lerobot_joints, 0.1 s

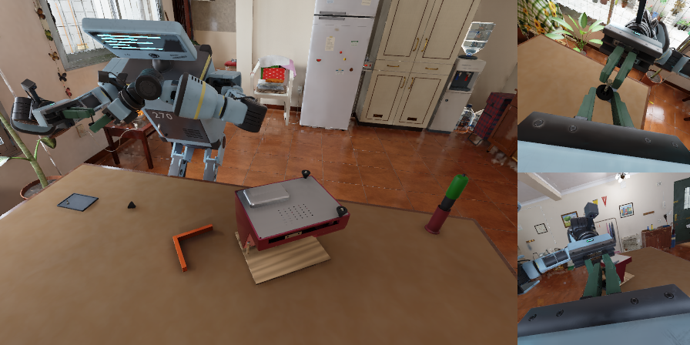R joints 97 32 -47 94 -45 45 -53, 551 -11 379, 0 100 8, 100 0 0, 8. L joints 124 36 -70 102 -79 55 -5, 549 9 343, 26 -78 -57, -95 -31 0, 28. Torso joints 353. Base. Camera 1137 600 649, -82 -15 -55, -20 98 3
{"right_j1.pos": 96.7, "right_j2.pos": 31.6, "right_j3.pos": -47.3, "right_j4.pos": 94.2, "right_j5.pos": -45.5, "right_j6.pos": 45.4, "right_j7.pos": -52.9, "right_grip.pos": 8, "left_j1.pos": 123.9, "left_j2.pos": 36.0, "left_j3.pos": -70.3, "left_j4.pos": 101.9, "left_j5.pos": -78.7, "left_j6.pos": 55.1, "left_j7.pos": -4.8, "left_grip.pos": 25, "t1.pos": 353.4, "forward.pos": 0.0, "left.pos": 0.0, "turn_left.pos": 0.0}

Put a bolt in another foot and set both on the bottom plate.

{"right_j1.pos": 96.4, "right_j2.pos": 31.6, "right_j3.pos": -47.3, "right_j4.pos": 94.3, "right_j5.pos": -45.5, "right_j6.pos": 45.4, "right_j7.pos": -53.1, "right_grip.pos": 0, "left_j1.pos": 123.9, "left_j2.pos": 36.0, "left_j3.pos": -70.3, "left_j4.pos": 101.8, "left_j5.pos": -78.7, "left_j6.pos": 55.2, "left_j7.pos": -4.8, "left_grip.pos": 0, "t1.pos": 353.4, "forward.pos": 0.0, "left.pos": 0.1, "turn_left.pos": 0.0}
